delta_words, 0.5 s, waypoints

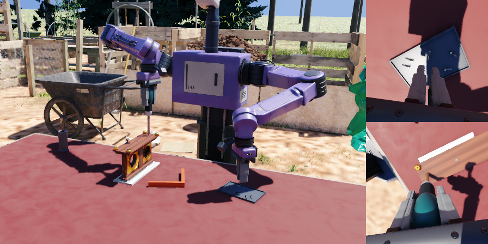R -131 323 1422, 0 100 0, -60 0 -80, 35. L 222 532 1170, 3 100 1, -26 0 97, 11. Base. Camera 593, 1 27 96, 100 -2 0

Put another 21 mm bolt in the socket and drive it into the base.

R down 4 away 1 tipaway 0 close 10 L right 0 B500500500
